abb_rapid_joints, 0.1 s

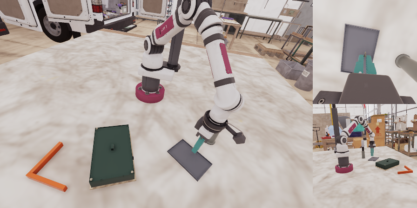R joints -39 47 88 -18 57 146, 343 271 810, -4 -8 -100, -87 50 0, 6. Camera 697 155 1258, -78 -12 -62, -23 97 10
MoveAbsJ [-39.5,47.3,88.5,-18.1,57.3,146.0], vmax, fine, tool0;
g_MoveTo 6.1;

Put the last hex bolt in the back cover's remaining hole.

MoveAbsJ [-40.7,43.8,86.5,-25.1,68.9,131.7], vmax, fine, tool0;
g_MoveTo 0.1;
